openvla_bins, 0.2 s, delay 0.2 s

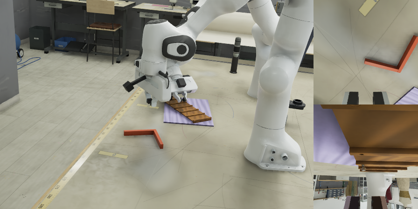R 116 -24 1776, 33 87 -38, 86 -11 49, 13. L -19 -11 1370, -7 93 37, -49 -36 80, 17. Camera 701, 7 -93 -37

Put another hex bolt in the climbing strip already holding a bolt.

126 117 160 136 113 146 41 128 128 128 128 128 128 53
